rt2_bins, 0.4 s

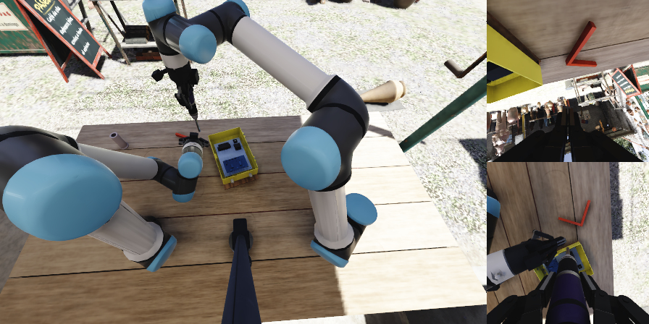R 458 163 370, 0 -1 -100, 99 -15 0, 44. L 430 187 177, 83 13 -54, 0 97 24, 2. Camera -93 -4 847, 50 -3 -87, -6 -100 0

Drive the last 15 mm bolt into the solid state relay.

0 125 144 129 128 128 128 151 128 128 127 128 128 128 255
